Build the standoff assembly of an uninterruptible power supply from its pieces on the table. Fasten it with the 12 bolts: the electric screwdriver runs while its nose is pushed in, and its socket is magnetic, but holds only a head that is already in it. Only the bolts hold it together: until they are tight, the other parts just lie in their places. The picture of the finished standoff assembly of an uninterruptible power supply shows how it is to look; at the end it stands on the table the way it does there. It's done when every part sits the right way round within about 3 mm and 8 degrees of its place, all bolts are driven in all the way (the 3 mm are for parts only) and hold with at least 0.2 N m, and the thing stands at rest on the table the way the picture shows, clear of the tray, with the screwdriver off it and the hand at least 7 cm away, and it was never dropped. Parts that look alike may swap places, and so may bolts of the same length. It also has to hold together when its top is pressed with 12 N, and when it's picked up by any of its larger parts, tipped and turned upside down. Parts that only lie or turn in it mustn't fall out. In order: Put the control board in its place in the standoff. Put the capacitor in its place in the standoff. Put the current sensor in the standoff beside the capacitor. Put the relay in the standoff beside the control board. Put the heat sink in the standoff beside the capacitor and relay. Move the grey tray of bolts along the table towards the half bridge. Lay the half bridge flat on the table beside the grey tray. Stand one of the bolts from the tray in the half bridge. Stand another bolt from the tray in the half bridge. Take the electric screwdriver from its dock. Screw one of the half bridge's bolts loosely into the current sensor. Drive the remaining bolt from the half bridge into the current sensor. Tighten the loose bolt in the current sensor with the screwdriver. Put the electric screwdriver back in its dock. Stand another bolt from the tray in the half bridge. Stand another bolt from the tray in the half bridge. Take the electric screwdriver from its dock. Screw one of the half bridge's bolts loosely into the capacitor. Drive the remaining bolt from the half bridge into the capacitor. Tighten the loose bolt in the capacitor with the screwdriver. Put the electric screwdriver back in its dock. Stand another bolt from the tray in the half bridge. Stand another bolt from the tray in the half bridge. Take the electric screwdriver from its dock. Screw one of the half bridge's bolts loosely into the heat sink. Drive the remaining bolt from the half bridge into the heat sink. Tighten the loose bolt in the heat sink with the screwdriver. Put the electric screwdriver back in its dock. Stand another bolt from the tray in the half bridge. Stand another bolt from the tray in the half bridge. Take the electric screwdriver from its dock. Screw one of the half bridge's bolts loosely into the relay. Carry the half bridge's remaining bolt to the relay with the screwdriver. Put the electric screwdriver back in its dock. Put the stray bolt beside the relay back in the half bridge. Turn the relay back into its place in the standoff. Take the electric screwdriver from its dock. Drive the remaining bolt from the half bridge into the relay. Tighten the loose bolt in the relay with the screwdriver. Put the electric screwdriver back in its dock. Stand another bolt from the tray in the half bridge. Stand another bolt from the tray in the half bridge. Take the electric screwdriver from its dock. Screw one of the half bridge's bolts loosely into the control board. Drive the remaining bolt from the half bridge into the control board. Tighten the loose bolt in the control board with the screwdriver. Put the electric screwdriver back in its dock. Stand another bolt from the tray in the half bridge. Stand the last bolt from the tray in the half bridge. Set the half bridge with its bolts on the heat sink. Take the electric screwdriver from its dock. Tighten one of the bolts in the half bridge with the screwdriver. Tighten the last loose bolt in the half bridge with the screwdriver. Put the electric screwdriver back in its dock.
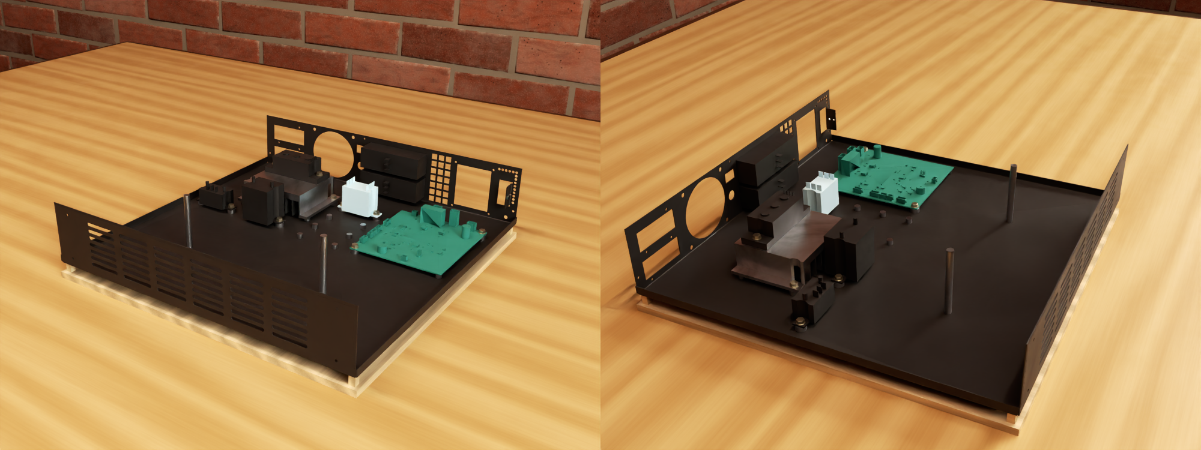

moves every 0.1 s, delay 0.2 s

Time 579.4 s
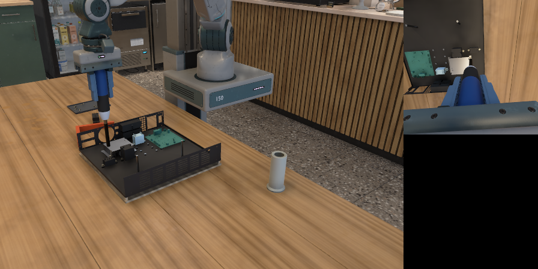C525 R434584481500600499421499439033e495491536

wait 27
R500501501
R500503501
R500508501e502504495
R500511500
R501513500
